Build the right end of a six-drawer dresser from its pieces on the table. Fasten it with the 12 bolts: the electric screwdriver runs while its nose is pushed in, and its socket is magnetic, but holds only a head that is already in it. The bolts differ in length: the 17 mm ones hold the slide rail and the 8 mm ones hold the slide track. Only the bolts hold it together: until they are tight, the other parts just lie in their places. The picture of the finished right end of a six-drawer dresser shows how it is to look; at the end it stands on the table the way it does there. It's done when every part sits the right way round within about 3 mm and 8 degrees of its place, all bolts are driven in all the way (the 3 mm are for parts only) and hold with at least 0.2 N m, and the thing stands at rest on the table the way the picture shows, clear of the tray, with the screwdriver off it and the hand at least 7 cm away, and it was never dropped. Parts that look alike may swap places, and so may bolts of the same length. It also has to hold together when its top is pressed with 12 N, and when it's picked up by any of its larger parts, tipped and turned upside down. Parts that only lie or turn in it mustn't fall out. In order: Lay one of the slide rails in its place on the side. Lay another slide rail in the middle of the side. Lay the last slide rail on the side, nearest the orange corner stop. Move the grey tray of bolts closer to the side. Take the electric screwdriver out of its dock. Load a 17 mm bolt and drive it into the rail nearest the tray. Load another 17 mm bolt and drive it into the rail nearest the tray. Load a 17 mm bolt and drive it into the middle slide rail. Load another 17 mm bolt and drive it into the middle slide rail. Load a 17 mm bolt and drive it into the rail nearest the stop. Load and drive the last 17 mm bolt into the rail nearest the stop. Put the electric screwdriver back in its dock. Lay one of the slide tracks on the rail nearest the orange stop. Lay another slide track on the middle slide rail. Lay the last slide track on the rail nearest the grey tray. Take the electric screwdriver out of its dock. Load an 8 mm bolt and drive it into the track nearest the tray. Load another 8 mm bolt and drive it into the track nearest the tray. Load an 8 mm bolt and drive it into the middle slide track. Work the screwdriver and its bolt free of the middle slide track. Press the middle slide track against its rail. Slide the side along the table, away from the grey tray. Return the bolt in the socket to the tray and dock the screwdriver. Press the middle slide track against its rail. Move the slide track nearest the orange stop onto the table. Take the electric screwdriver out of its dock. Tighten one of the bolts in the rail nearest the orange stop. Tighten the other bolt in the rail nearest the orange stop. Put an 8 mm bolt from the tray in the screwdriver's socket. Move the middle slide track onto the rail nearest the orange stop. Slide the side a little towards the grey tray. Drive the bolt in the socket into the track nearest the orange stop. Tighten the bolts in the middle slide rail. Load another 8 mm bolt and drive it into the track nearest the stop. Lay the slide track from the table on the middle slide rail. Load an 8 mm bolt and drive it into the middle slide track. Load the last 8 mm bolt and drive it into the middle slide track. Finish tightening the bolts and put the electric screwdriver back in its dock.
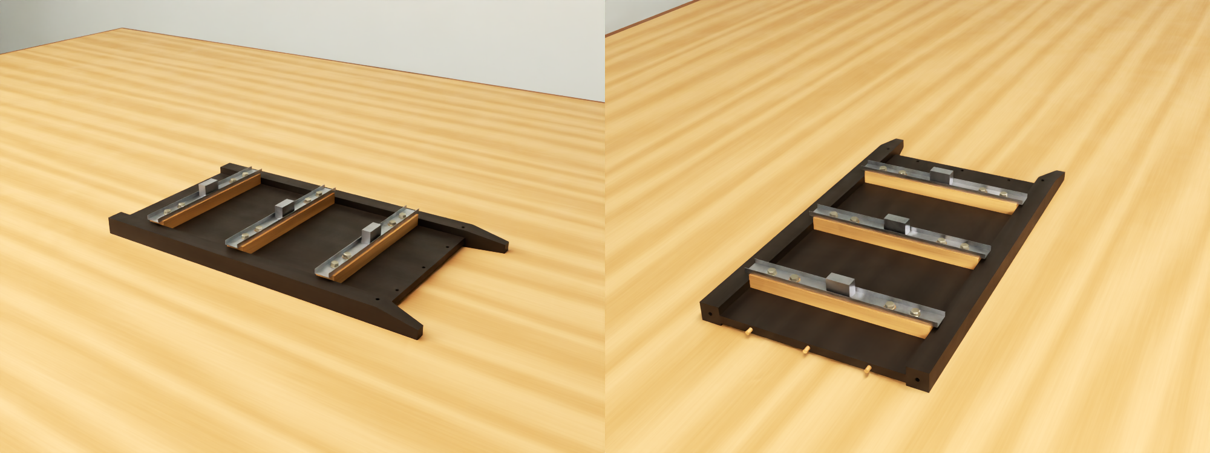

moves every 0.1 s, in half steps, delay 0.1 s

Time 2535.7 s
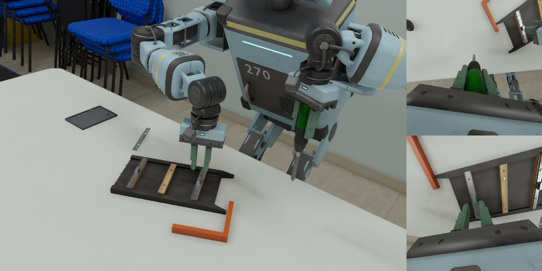C530 R506659482500600498402500519022e464599547 L561615460500600500448500585031e636578452

hold
hold
hold
hold
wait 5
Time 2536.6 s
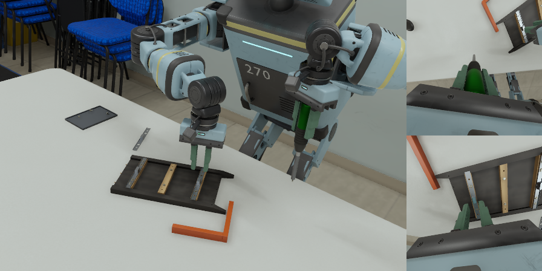C530 R506659482500600498402500519022e464599547 L561615460500600500448500585031e636578452

hold
hold
hold
hold
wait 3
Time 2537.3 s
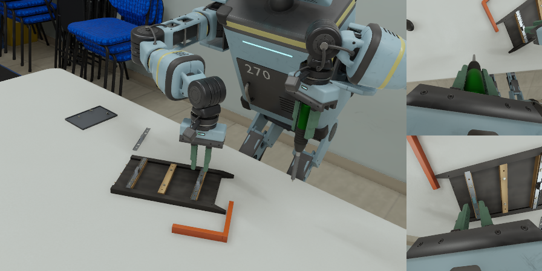C530 R506659482500600498402500519022e464599547 L561615460500600500448500585031e636578452

hold
hold
hold
hold
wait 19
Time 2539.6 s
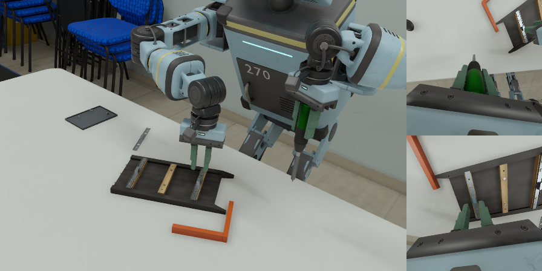C530 R506659482500600498402500519022e464599547 L561615460500600500448500585031e636578452

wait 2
R500500500500500500510
R490498500
R477494503
R458500508
R446510512502500499500
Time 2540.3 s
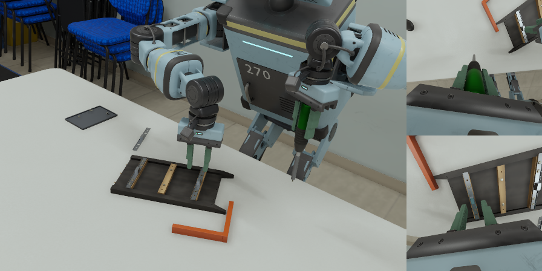C530 R503658482500600498402500519032e463599548 L561615460500600500448500585031e636578452

R440516514
R440518511503500500500
R448518508
R457518506
